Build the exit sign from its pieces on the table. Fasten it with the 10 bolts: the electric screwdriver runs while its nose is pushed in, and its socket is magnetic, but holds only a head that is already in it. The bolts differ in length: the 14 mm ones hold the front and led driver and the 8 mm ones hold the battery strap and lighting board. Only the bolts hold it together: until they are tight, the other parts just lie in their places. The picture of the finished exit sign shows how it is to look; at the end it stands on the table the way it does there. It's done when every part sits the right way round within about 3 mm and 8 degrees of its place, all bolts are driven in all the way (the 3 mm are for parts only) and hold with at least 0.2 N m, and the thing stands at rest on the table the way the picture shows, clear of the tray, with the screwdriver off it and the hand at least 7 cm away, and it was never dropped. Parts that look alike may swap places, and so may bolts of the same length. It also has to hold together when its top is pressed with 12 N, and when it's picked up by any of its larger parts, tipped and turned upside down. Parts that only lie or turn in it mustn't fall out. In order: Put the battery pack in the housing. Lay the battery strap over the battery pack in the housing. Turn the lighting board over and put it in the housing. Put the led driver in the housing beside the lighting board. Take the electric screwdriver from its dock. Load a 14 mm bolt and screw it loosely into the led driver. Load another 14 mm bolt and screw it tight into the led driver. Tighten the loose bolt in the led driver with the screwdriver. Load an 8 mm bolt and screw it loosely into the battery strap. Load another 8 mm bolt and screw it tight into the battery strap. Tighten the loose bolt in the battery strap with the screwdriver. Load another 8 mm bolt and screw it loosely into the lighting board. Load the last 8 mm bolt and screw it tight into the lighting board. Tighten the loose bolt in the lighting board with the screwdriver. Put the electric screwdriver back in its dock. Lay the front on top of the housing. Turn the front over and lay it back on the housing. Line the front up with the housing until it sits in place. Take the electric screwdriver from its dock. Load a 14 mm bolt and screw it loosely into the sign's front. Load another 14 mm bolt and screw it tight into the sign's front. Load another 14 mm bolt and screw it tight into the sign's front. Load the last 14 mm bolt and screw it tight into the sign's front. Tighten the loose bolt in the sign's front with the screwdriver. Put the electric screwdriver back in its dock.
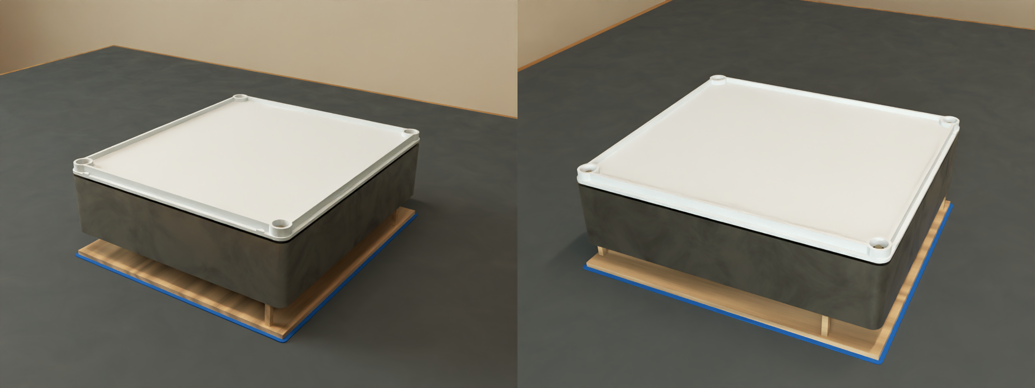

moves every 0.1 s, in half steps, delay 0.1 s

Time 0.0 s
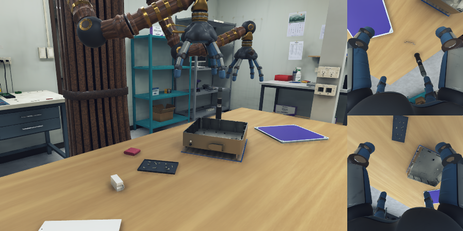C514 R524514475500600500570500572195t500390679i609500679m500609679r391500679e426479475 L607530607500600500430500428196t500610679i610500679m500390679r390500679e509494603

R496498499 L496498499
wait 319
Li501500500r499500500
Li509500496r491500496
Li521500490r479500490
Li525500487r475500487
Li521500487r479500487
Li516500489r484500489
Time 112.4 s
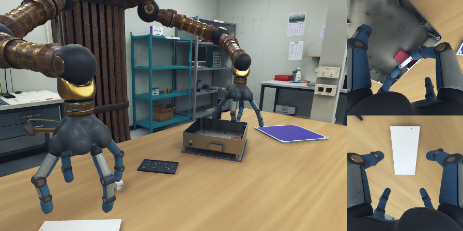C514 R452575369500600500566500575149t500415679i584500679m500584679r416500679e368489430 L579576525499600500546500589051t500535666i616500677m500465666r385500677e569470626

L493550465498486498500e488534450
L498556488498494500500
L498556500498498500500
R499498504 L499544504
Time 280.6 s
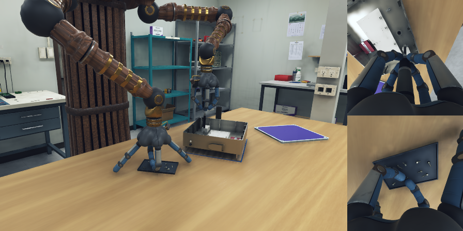C514 R484607460499600500532500405006t500487663i646500657m500513663r354500658e408473426 L543564548501600501400501499022t500520678i521500678m500478677r479500677e574439631

hold
hold
hold
R498500500
hold
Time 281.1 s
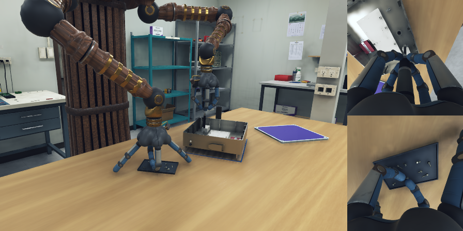C514 R484607460499600500532500405006t500487663i646500657m500513663r354500658e408473426 L543564548501600501400501499022t500520678i521500678m500478677r479500677e574439631

R498500500
hold
hold
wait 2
Rm499501501
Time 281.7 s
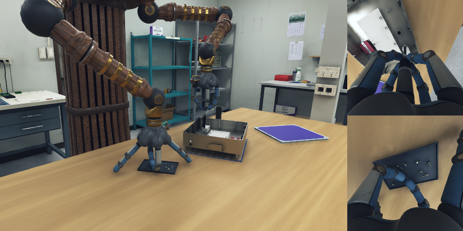C514 R484607460500600500532500405006t500487663i646500657m500512662r354500658e408473427 L543564548501600501400501499022t500520678i521500678m500478677r479500677e573439631

R496500501t500503500m500498500
Rt500505500m500496500
Rm500495500
R498500500t500504500m500496500
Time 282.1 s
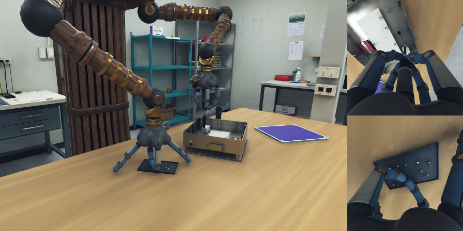C514 R483607460500600500532500405000t500491662i646500657m500510662r354500658e408473426 L543564548501600501400501499022t500520678i521500678m500478677r479500677e573439631

Rt500501499i499500501m500499499
Rt500501499i494500505m500498498r505500505
R498498502i493500506r507500506
R498490502t500502499i492500506r508500506
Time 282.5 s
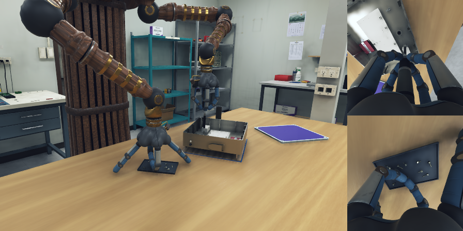C514 R483607460499600500532500405000t500492662i643500660m500508662r356500660e408473426 L543564548501600501400501499022t500520678i521500678m500478677r479500677e574439631

R498484500i492500506r506500504
R498484500i492500506r506500504
R498488500m500497499r506500504
Ri496500503r505500504
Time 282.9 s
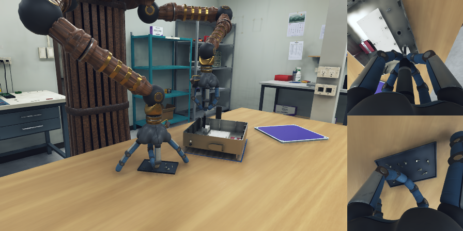C514 R484605460500600500532500405000t500493662i634500667m500508662r365500666e407472426 L543564548501600501400501499022t500520678i521500678m500478677r479500677e574439631

hold
R496498501
hold
R498498500
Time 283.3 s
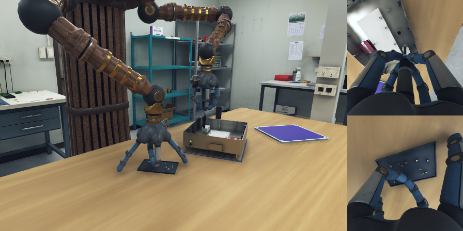C514 R483604460500600500532500405000t500493662i631500669m500508662r369500669e407471426 L543564548501600501400501499022t500520678i521500678m500478677r479500677e574439631

Ri499500500r501500500
hold
hold
hold
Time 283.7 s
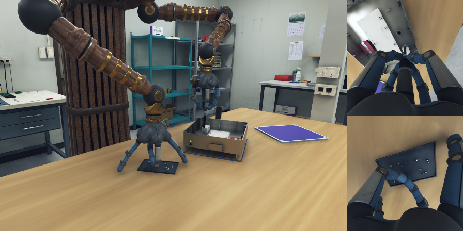C514 R483604459499600500532500405000t500493662i630500669m500507662r370500669e407471426 L543564548501600501400501499022t500520678i521500678m500478677r479500677e574439631

hold
hold
hold
hold
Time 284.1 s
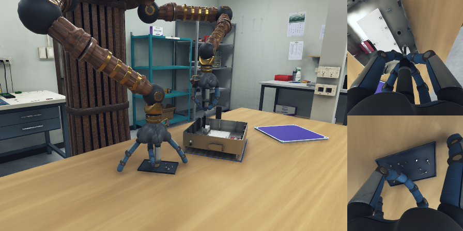C514 R483604460500600500532500405000t500493662i630500669m500507662r370500669e407471426 L543564548501600501400501499022t500520678i521500678m500478677r479500677e574439631

hold
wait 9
R496494501
R496486501
R496472499
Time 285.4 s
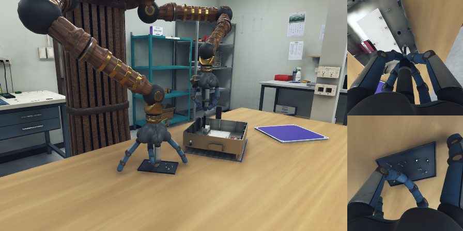C514 R483604460499600500532500405000t500493662i630500669m500507662r370500669e407471426 L543564548501600501400501499022t500520678i521500678m500478677r479500677e574439631

R498456502500500498500 L498490500
R499436506503498496500e488460486 L498478500
R501426510505494491500 L496458497500498500500e500470498
R502430514508492483500 L492438497500496502500
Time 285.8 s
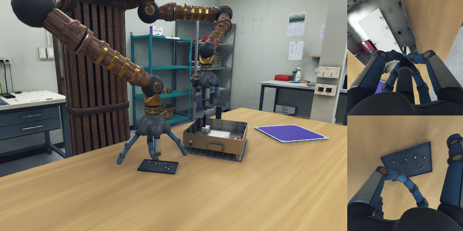C514 R483594460501600501532500405000t500493662i630500669m500507662r370500669e404465423 L543562548501600500400501499022t500520678i521500678m500478677r479500677e573437632

R502444518513488478500 L487430490499490508500e497460508
R501460524516486472500 L483434480496480514500
R505466527516484470500 L476442467493470519500
R504470529516484470500e436508496 L469456458493462525500e499514510
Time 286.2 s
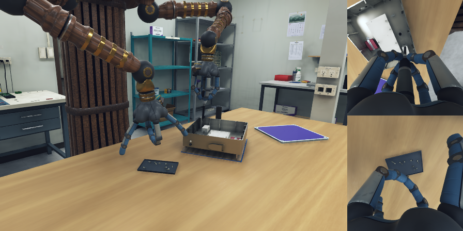C514 R485582465517598510541502409000t500493662i630500669m500507662r370500669e391460420 L541548545496600499401496490022t500520678i521500678m500478677r479501677e573429634

R506472529518484470500 L468468455492460527500t500476484
R510474528518484470500 L472472456492458527500
R510474528518484468500 L469472458490458527500
R508476533518484468500e457514504 L465474459490458527500e498540518
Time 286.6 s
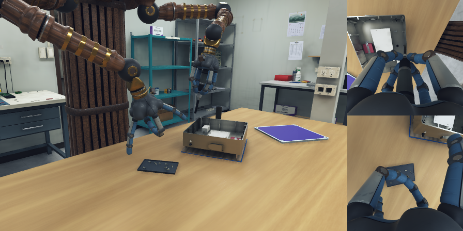C514 R488575471536590525552503415000t500493662i630500669m500507662r370500669e377462419 L534540535478597489411476462022t500520678i521500678m500478677r479501677e572434638

R506474533516484470500 L465472459490458527500
R508472531516484470500 L467470461490458527500
R508474529518484470500 L465472459490460527500e494538517
R507476527516484470500 L461474457491464525500
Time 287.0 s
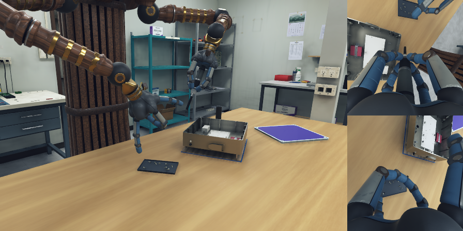C514 R490569479551576541563500422000t500493662i630500669m500507662r370500669e367465421 L526534525465590474434456438022t500520678i521500678m500478677r479500677e571442643

R507476527516484468500 L456478454493470519500
R504476529518484468500 L452482453494480513500e508518467
R503474525516484470500 L452482451497490508500
R505474523516484472500 L457486456
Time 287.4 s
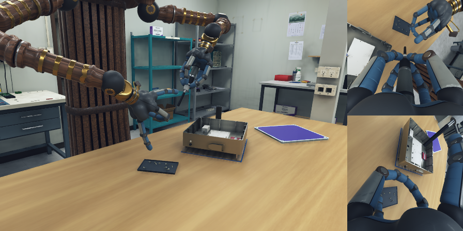C514 R492563485560557556571494430000t500493662i630500669m500507662r370500669e353486431 L517529514459582461457445429022t500520678i521500678m500478677r479500677e571447641

R507476521513488476500 L465490461498498500500
R506486519508492483500 L469496472
R502490512505494491500 L476496481
L485498490
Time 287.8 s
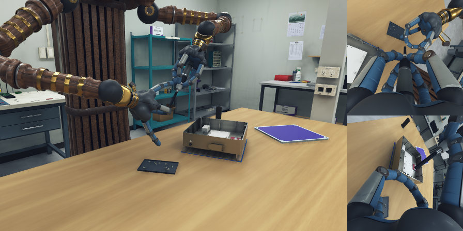C514 R494558489563540566576487436000t500493662i630500669m500507662r370500669e348503442 L509528505459582459459444428022t500520678i521500678m500478677r479500677e573448630

L491498495
hold
hold
hold
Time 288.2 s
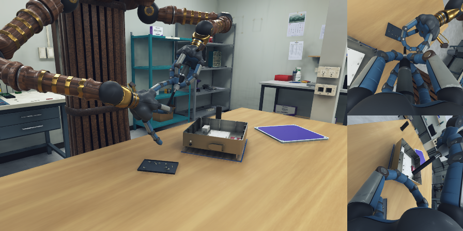C514 R494557490563538568576487437000t500493662i630500669m500507662r370500669e348505443 L507528503459582459459444428022t500520678i521500678m500478677r479500677e574448627

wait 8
L498498502
L498502502
L496504499500500498500
L494506499
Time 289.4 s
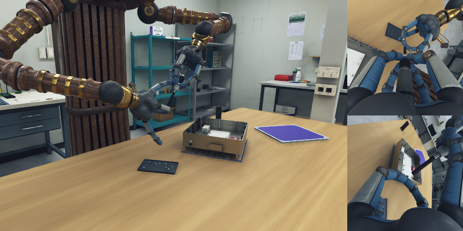C514 R494557490563538568576487437000t500493662i630500669m500507662r370500669e348505443 L507528503459582459459444428022t500520678i521500678m500478677r479500677e574449627

R498498502 L492508499e500498484
L492508497
L494504497
L494504499
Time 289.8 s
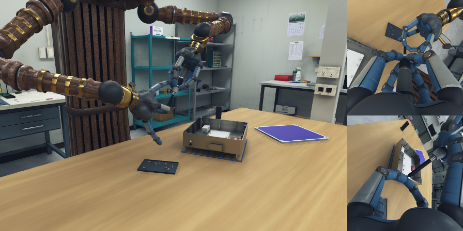C514 R494557490563538568576487437000t500493662i630500669m500507662r370500669e348505444 L506530502460582459459444428022t500520678i521500678m500478677r479500677e574449625

L496506499
hold
R499496504 L499500504500500498500
L499498504500502498500t500476485
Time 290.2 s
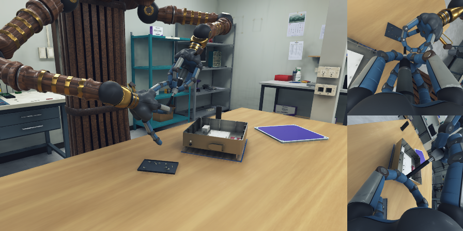C514 R494557490563538568576487437000t500493662i630500669m500507662r370500669e348505444 L505532502460582459459444428022t500520678i521500678m499478677r479500677e574450624

L501496504499506496500
L502496502493514493500
L500496502491518489500r533499476
L498500502493514491500
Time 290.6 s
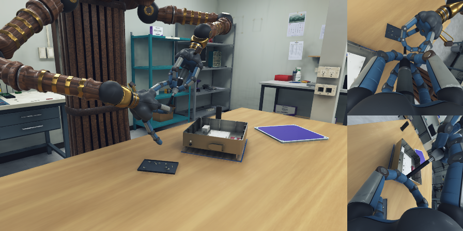C514 R494557490563538568576487437000t500493662i630500669m500507662r370500669e348505443 L506531502460582459452443433022t500520678i521500678m499478677r479501677e574450624

L496502499495510493500
L498504500
L496506497
L496508497
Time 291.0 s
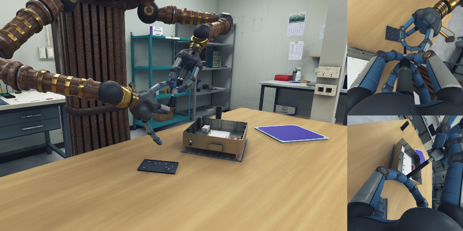C514 R494557490563538568576487437000t500493662i630500669m499507663r370500669e348505444 L505532502460582459445443439022t500520678i521500678m499478677r479500677e574450624

R499496504500500498500m502498498 L494508497
hold
L496500501
L497492504
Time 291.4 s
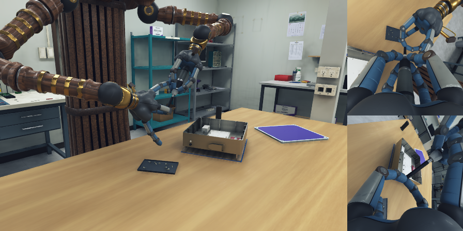C514 R494558490563538568576486437000t500493662i630500669m499508663r370500669e348505444 L505533501460582459445443438022t500520678i521500677m499478677r479500677e574451623

Rm502496497 L501488506
L503484508e501486504
R500498502 L505480509
L505480509
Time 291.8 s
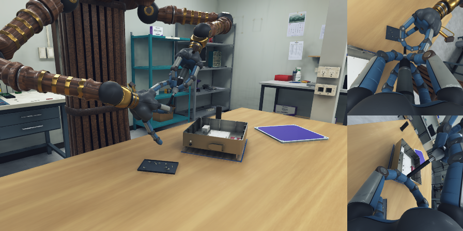C514 R494557490563538568576486437000t500493662i630500669m501508663r370500669e348505444 L506530502460582460445443438022t500520678i521500678m499478677r479500677e574449624

L503484506
hold
Rm499498499
hold
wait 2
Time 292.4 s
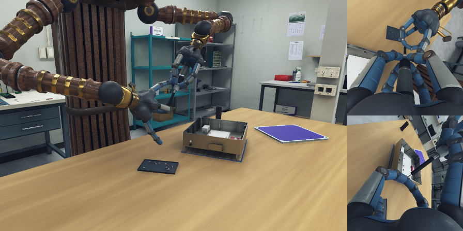C514 R494557490563538568576486437000t500493662i630500669m501507662r370500669e348505444 L507528503460582459445443438022t500520678i521500678m499478677r479500677e574447626

hold
hold
hold
hold
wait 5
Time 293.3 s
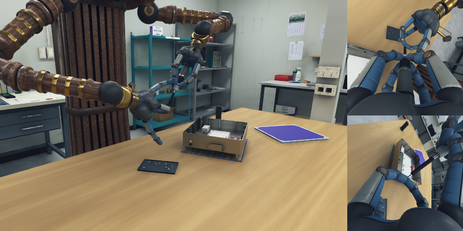C514 R494557490563538568576486437000t500493662i630500669m501507662r370500669e348505444 L507528503460582459445443438022t500520678i521500678m499478677r479500677e574447626

hold
hold
hold
hold
Li466501476
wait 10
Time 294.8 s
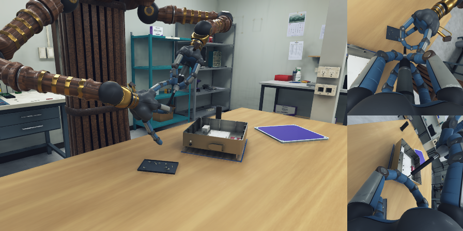C514 R494557490563538568576486437000t500493662i630500669m501507662r370500669e348505444 L507528503460582459445443438022t500520678i521500678m500478677r479500677e574447626

hold
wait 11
Li466500476
hold
hold
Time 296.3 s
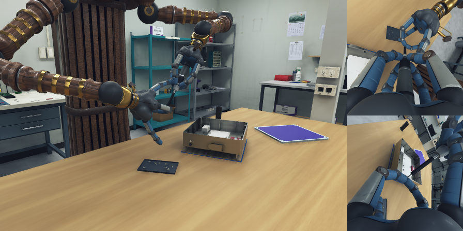C514 R494557490563538568576486437000t500493662i630500669m501507662r370500669e348505444 L507528503460582459445443438022t500520678i521500678m500478677r479500677e574447626

hold
hold
hold
hold
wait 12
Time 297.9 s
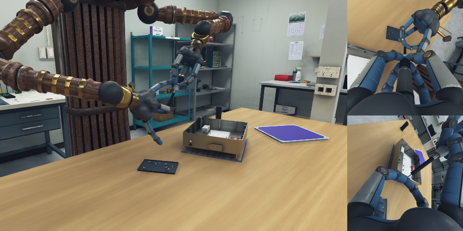C514 R494557490563538568576486437000t500493662i630500669m501507662r370500669e348505444 L507528503460582459445443438022t500520678i521500678m500478677r479500677e574447626

hold
hold
Lr534500476
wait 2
R498500502 L501498504
R500502500494496499500t500499500i504500498m499501499r496500498 L510498513500502500500
R503506496488492498500t500495500i510500493m499505500r490500493 L520500529500504498500
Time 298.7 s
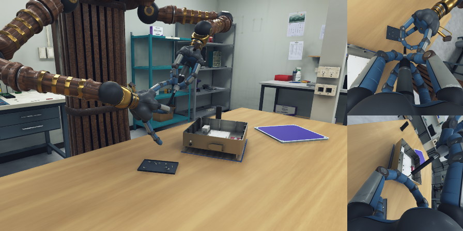C514 R494557490563538568576486437000t500493662i630500669m501507662r370500669e348505444 L507528504460582460445443438022t500520678i521500678m500478677r479500677e574447626

R503512492478486497500t500492501i513500491m500508501r486500489e532474474 L536504549503508494500e495486542
R504518488468480496500t500493501i512500491r488500491 L548510565505514491500
R504520486462476495500 L553512572506522485500e495468542
R504522486461474493500 L555514576509530479500
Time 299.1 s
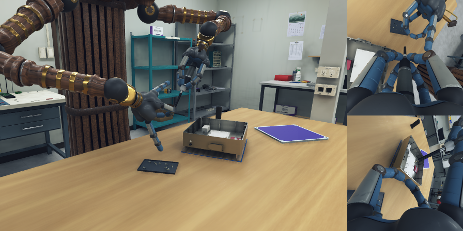C514 R495561488556549567583473451009t500485663i645500659m500514663r355500658e353500439 L516530515462585465437448442022t500520678i521500678m500478677r479500677e573445635

R504520484461474493500 L556512582511534475500
R502522482462474495500 L555512586512536473500e495450524
R504522482462472497500e555450463 L555512586512536473500
R504524484462472497500 L556516582514536474500e494452511
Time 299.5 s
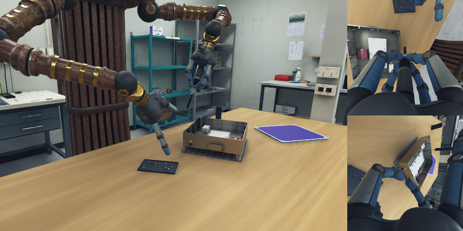C514 R495567483545565561588458479010t500485663i645500659m500515663r354500657e362491432 L529534534471594480416465458022t500520678i521500678m499478677r479500677e571435644

R504522484462470497500 L552518579514536474500
R504516482462468497500 L552514577512536471500e493450507
R502522486464468497500 L550520579512536473500
R502522486466468498500 L547522575511532475500e493468509
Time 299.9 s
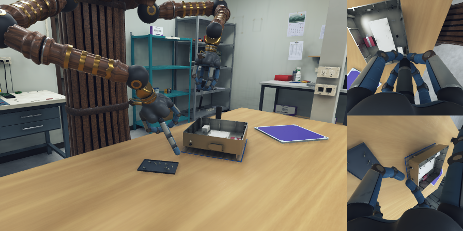C514 R496573479534580550588454514010t500485663i645500659m500515663r354500657e374482426 L542539552487599494403486481022t500520678i521500678m499478677r479500677e569426649

R502522486468466500500 L537534559509524481500
R504522482467464502500 L525544540508518487500
R506524483469464504500e575462494 L514556520505510493500e510532483
R504524482469464504500 L503562506i466501476
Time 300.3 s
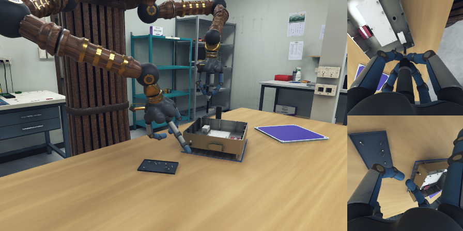C514 R497579475523590536579461547010t500485663i645500659m500515663r354500657e387474423 L549548563498600501400498498022t500520678i521500678m499478677r479500677e568423651

R504522484471462506500 L498558502
R504522486473462509500 L496548499500500498500e508540483
R502522484473462509500 L496534499
R502524486473462507500 L496522499
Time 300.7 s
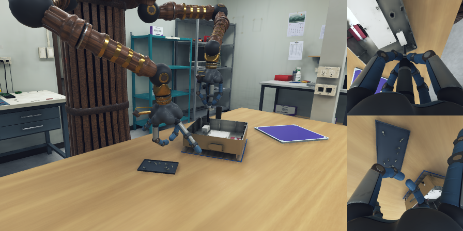C514 R498584471510597521562477575010t500485663i645500659m500515663r354500657e403467423 L550561564499600501400499499022t500520678i521500678m500478677r479500677e569433649

R502530488475464507500
R499538490477466507500e570494519 L496498499
R499544490481474506500 Le501500494
R499546492485484504500
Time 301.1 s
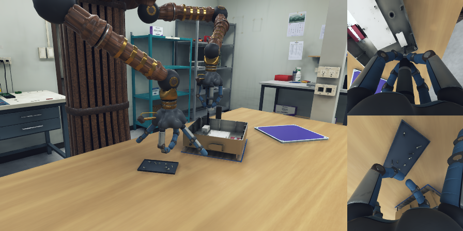C514 R499593468501600505540495592010t500485663i645500659m500515663r354500657e417464427 L550563564499600501400499498022t500520678i521500678m500478677r479500677e570436648

R497536496492492501500e524516517
R496522497
R496512501
R496506501500500500500
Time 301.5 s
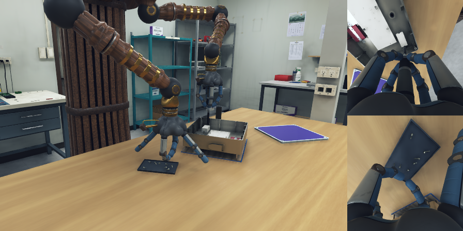C514 R499600466500600500535500594010t500485663i645500659m500515663r354500657e422467430 L550563563499600501400499499022t500520678i521500678m500478677r479500677e570435648

hold
hold
hold
hold
hold
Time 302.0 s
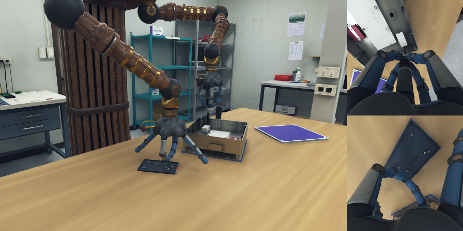C514 R499600467500600500535500594010t500485663i645500659m500515663r354500657e422468430 L550563564499600501400499498022t500520678i521500678m500478677r479500677e570435648

Li466500476
hold
hold
hold
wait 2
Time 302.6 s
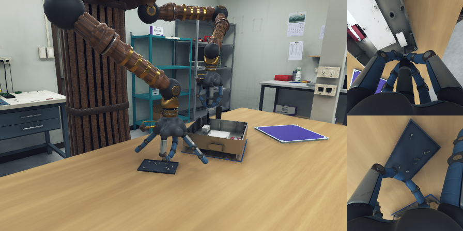C514 R499600467500600500535500594010t500485663i645500659m500515663r354500657e422468430 L550563564499600501400499499022t500520678i521500678m500478677r479500677e570435648

hold
hold
hold
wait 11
Lm501533476
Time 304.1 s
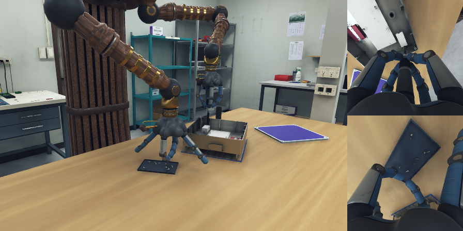C514 R499600467500600500535500594010t500485663i645500659m500515663r354500657e422468430 L550563564499600501400499498022t500520678i521500678m500478677r479500677e570435648

hold
hold
L498498500
L496502501498500498500
L494504501
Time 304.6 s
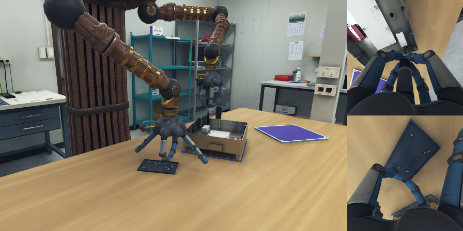C514 R499600467500600500535500594010t500485663i645500659m500515663r354500657e422468430 L550563563500600501400500499022t500520678i521500678m500478677r479500677e570435648

L494504501
L496504499500500498500
R496498499 L498504500
L498502500
